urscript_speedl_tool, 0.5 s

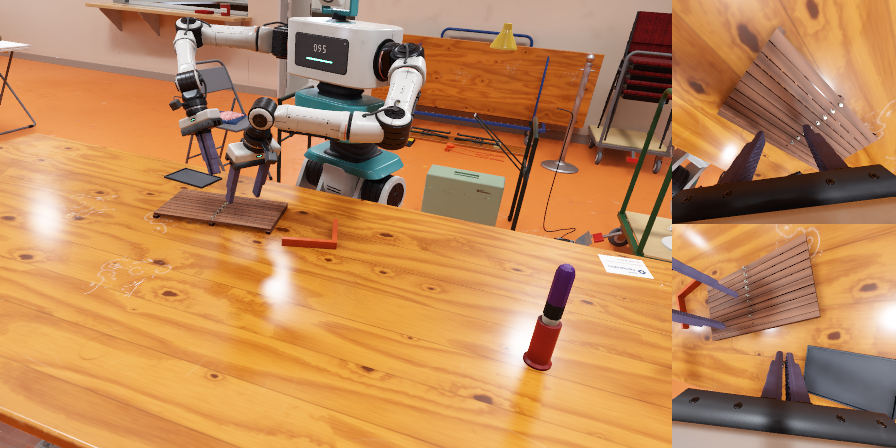R -324 513 1353, 31 90 -31, -80 43 43, 6. L -212 520 1202, -24 93 28, -76 0 -65, 71. Base. Camera 570, 3 44 90, 100 -7 0

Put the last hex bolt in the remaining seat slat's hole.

speedl(in_tool([0.023, -0.047, 0.019, 0.36, 0.24, -0.64]), a=5) # right
rq_move(255) # right
speedl(in_tool([0.000, 0.000, 0.000, 0.00, 0.00, 0.00]), a=5) # left
rq_move(114) # left
set_base([0.000, 0.000, 0.000])
